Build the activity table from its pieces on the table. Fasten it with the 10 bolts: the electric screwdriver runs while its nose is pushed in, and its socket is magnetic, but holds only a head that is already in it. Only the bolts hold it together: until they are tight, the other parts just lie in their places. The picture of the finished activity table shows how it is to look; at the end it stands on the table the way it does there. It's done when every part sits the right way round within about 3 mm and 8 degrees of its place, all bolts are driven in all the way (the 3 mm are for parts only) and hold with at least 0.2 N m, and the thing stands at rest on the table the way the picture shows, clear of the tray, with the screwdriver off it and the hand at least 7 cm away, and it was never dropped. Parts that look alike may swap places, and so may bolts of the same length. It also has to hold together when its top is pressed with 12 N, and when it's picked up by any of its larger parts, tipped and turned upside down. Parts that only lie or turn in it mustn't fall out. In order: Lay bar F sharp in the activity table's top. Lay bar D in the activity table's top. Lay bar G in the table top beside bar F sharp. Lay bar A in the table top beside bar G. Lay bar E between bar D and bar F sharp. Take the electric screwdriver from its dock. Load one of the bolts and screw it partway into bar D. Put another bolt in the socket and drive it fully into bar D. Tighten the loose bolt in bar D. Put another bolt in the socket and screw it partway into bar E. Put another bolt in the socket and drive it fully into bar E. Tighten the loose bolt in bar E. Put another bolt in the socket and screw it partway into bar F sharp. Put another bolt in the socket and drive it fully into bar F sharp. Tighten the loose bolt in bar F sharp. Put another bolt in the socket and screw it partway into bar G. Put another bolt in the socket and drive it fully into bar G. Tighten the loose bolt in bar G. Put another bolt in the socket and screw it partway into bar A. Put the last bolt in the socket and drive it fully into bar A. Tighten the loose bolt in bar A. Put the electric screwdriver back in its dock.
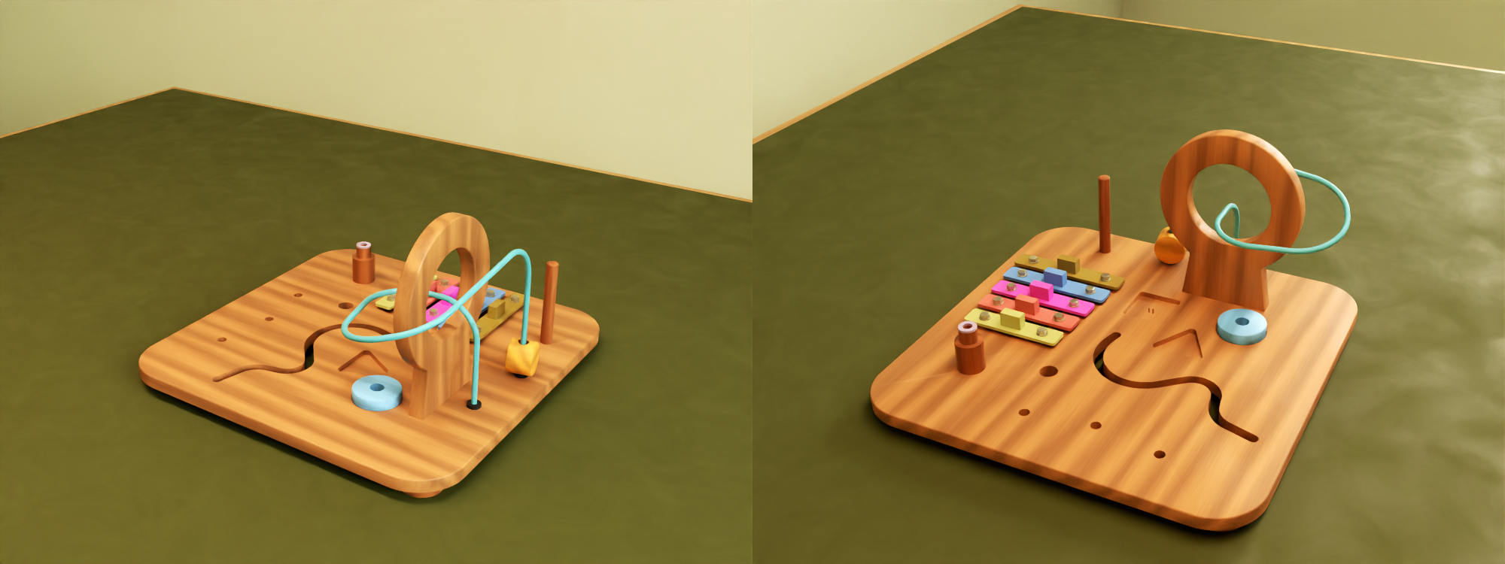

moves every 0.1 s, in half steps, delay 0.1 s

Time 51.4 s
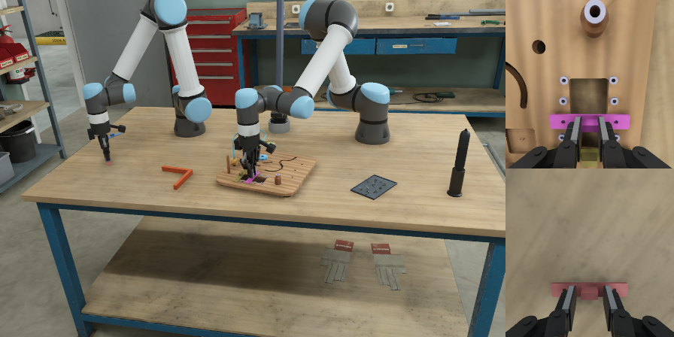C528 R337701668500600501538501408030 L488694604502600501457501410017

hold
R500498500500498500481
hold
L498502501
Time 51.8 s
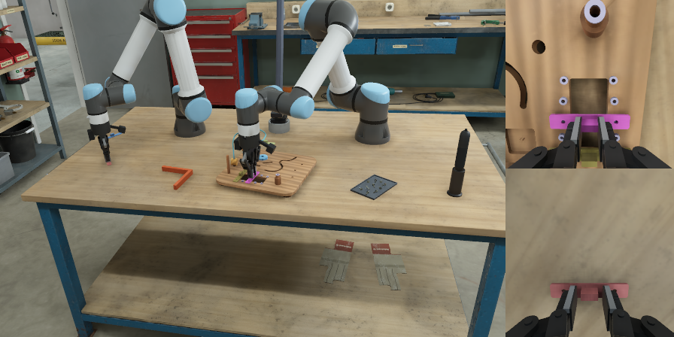C528 R337701668500600501539501408017 L488694604502600501457501410017

hold
R500500500500500500493
hold
hold
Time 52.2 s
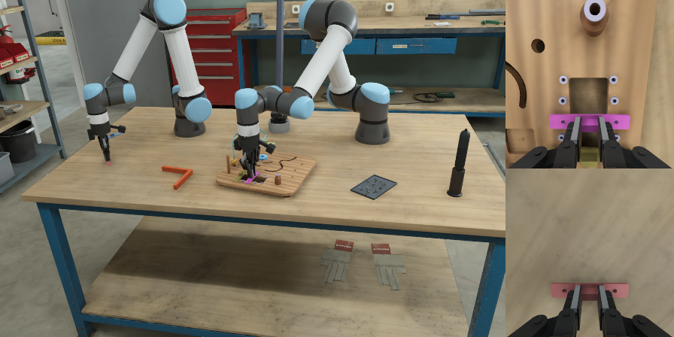C528 R337701668500600501539501408017 L488695604502600501457501410017

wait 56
R500494500 L500500500499500498515
R500484500 L500500500499500498513
R506470498498502501500 L500496500
R515458495 L500484500
R531454487500504500500 L501468502
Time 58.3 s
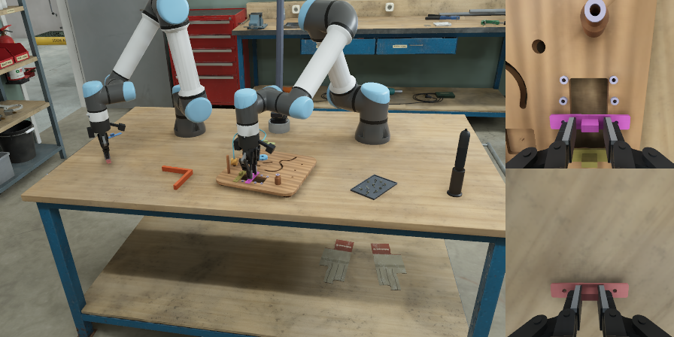C528 R338697668499600500538500408017 L488694604503600500457501410030

R554462474502510499500 L503452508501504502500
R574474463502512499500 L510442522500510500500
R587480458499512498500 L523436541500518500500
R591480457499514498500 L531436557500524500500
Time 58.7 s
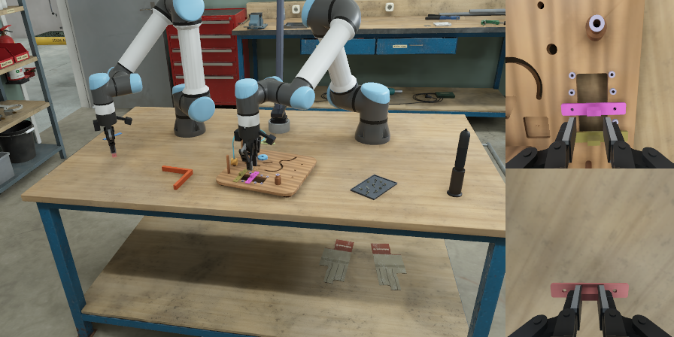C528 R348689663499600501533501405017 L489685606502600500454501411030

R593476456499516498500 L533438569500532500500
R593476456499516498500 L535444574500538500500
R593476456499514498500 L538448582500544500500
R591476457499514498500 L538456586500548500500
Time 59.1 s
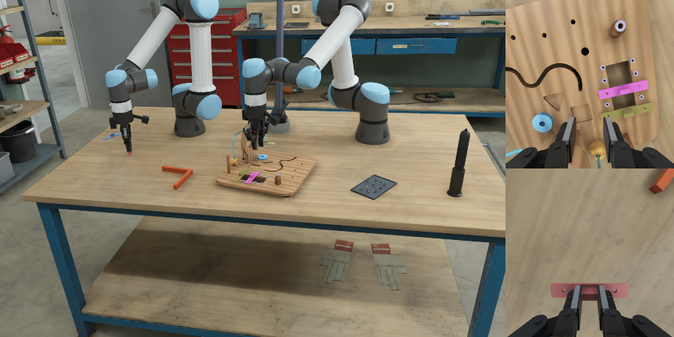C528 R371684652499600501520501402017 L497670622501600499432500427030

R592474454499516498500 L535466591499552498500
R591474452497516499500 L533476597499558498500
R591474452497516499500 L532486599499562498500
R589474453499516498500 L530494600499562498500
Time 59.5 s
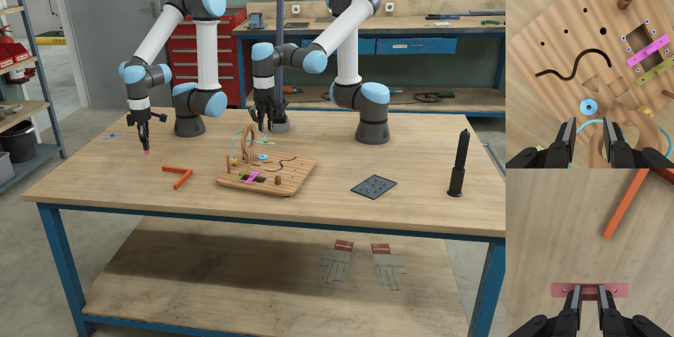C528 R388679643499600501510501401017 L504664640500600498410499455030

R589472451499516498500 L524506602497562499500
R589472451499516498500 L518518602497560499500
R589472453499516496500 L509528597499552498500
R590472450499518496500 L502540593499544498500
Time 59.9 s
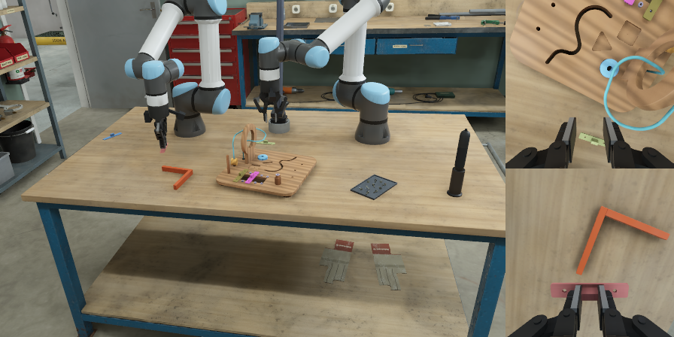C528 R408673633498600501498501400017 L510665662500600495400500500030

R590472450499518498500 L496552589499536498500
R591476452499516498500 L490560584500526500500
R592480454499516498500 L485562576503518501500
R593488456499516498500 L481560564503512501500
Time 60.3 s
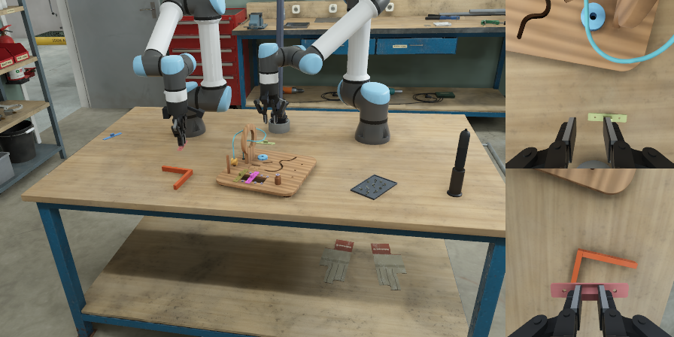C528 R427668623499600500485500401017 L509675681500600494404501528030

R594496455499516498500 L482552549
R600506458499516498500 L483540536501502502500
R599516462499514498500 L489526521
R596524465499512498500 L493514511
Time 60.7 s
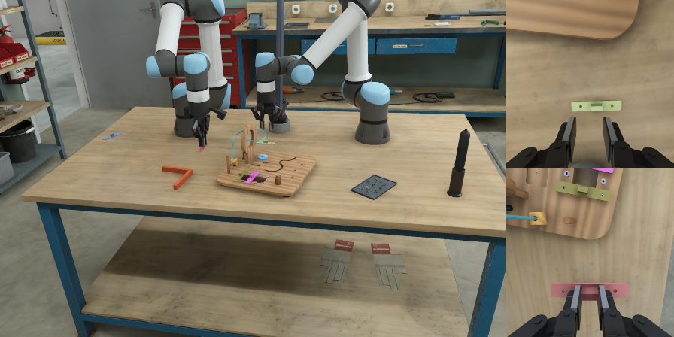C528 R451667612499600501472500404017 L505687693499600494406501534030

R592530467499512498500 L497506503
R592536471499510498500
R591544476497510499500
R588550479497508499500
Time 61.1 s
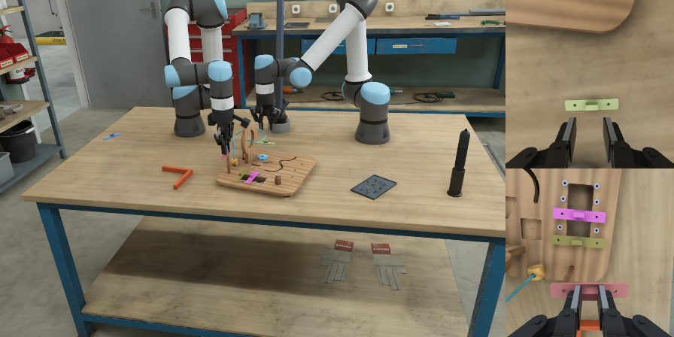C528 R471673606499600501464501407017 L505688694499600495406501534030

R582554481499508498500
R573550484499506498500
R562544488497504499500
R543532491497504499500
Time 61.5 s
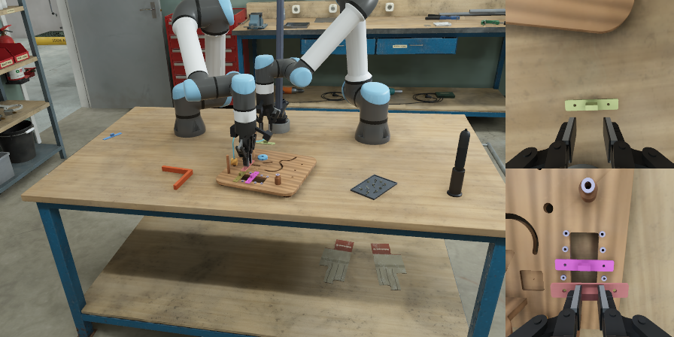C528 R487683603499600501459501409017 L505688694499600495406501534030

R528522494
R516512496
hold
hold
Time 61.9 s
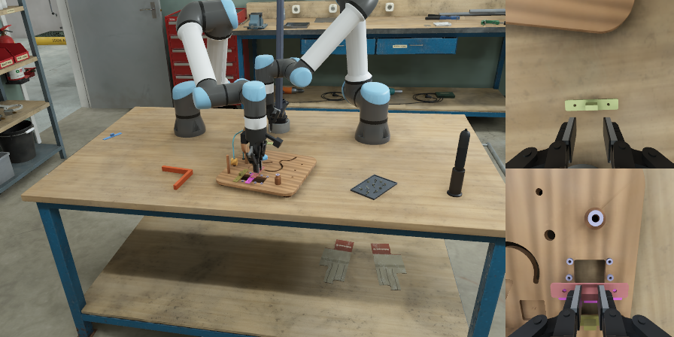C528 R494688602500600500457500410017 L505688694499600495406501534030

hold
hold
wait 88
R500506500 L498508501
R500514500 L498518501500498500500
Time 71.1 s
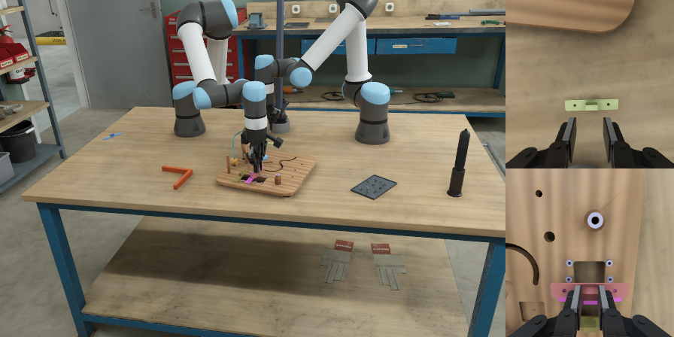C528 R494688601500600500457500409017 L505688694499600495406500534030

R500518500502500499500 L498530501
R500516500 L498536501500496500500
R498514501 L498534501
R498512501 L498526501500498500500
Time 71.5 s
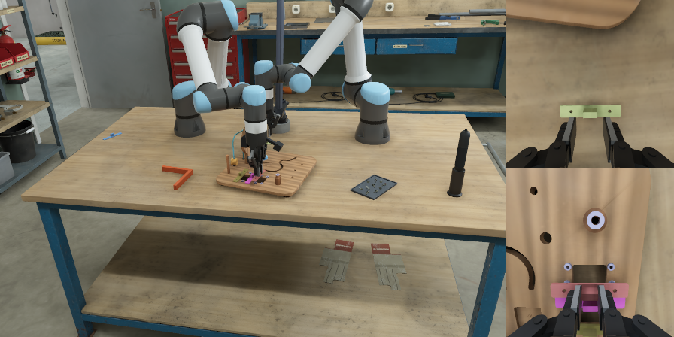C528 R494692601500600501457501410017 L504695694499600495405501531030

R500510500 L497518499
R500508500 L497516499
R500506500 L499516498
R500504500 L500514500
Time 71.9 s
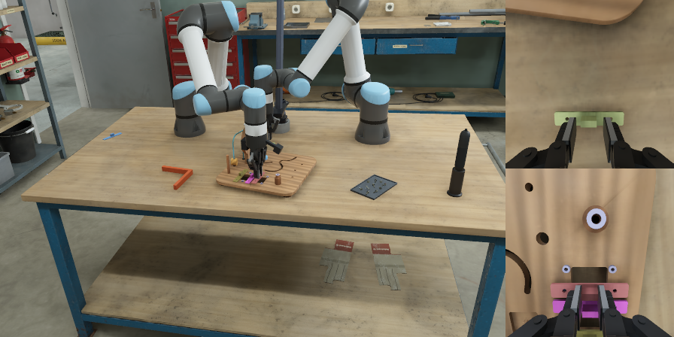C528 R494694601500600501457501410017 L504699694499600495405501531030

L500508500
hold
hold
R500500500 L500500500500500500481
R500502500
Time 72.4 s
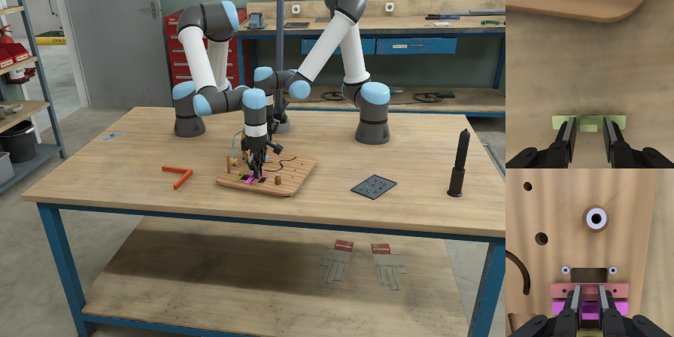C528 R494694601500600501457501410017 L504701694499600495405501531030

hold
hold
hold
L500500500500500500493
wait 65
R500500500500500500514 L500494500
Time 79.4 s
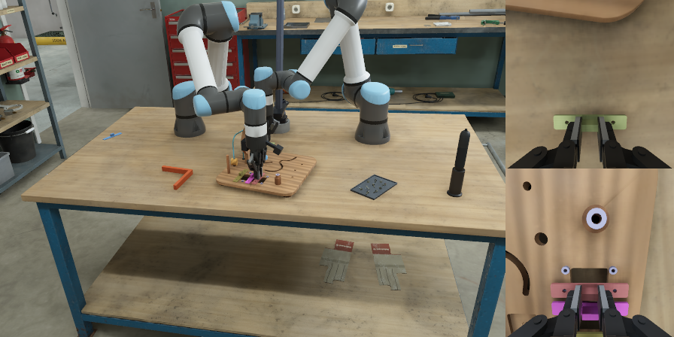C528 R494695601500600501457501410017 L504701694499600495405501531017

R500500500500500500513 L500484500
R500494500 L500468500
R498482501 L502450499
R492468501 L506442498500498500500
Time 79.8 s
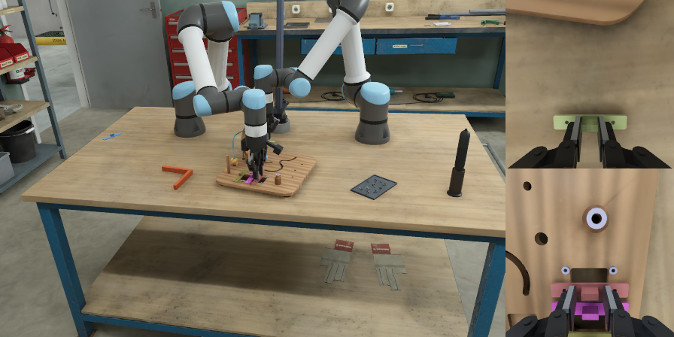C528 R494694601500600501457501409030 L504696694499600495405501531017

R483458500 L511442496502496499500
R460460500 L524440489501494497500
R429470498500502500500 L541432483501488497500
R407480502 L552430473502482499500
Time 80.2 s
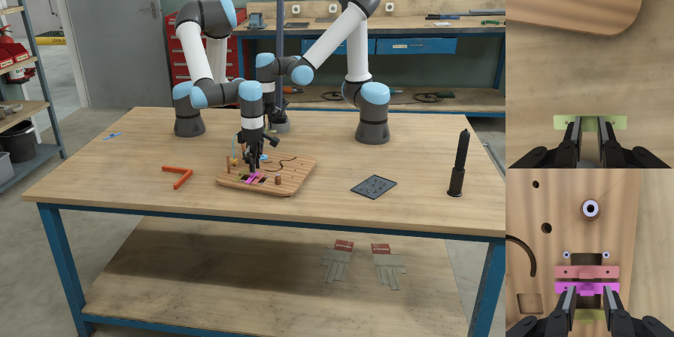C528 R489686602500600500458500409030 L507684693499600495404500528017

R402484506 L557430458502476499500
R400486511500502500500 L548436440503470497500
R400488517 L532444425503466497500
R400488523501504502500 L512460410501464496500
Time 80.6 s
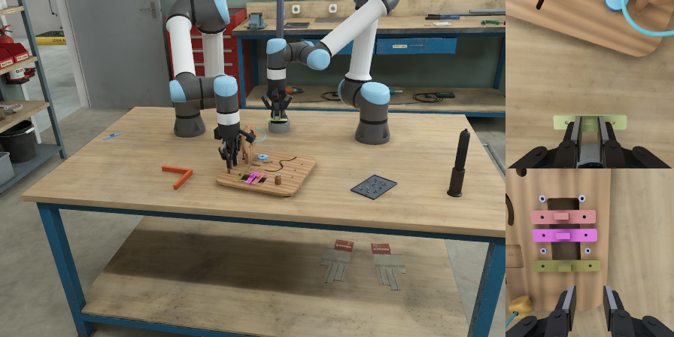C528 R468683603501600500456500410030 L518669684499600497401499511017

R401490532 L492474401499462496500
R404494539501504502500 L477488396499462496500
R406498547501504502500 L471494396499464498500
R409500554503504501500 L471498396498462501500
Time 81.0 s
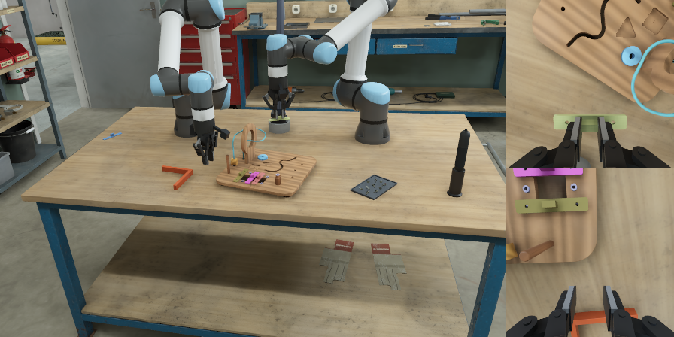C528 R447680610501600500454500411030 L517663664501600498401501484017

R415500558503504501500 L474502399498462501500
R418500562501504502500 L477510400497462499500
R418504568501506502500 L480520399497460499500
R421508569501506502500 L482532402497460499500
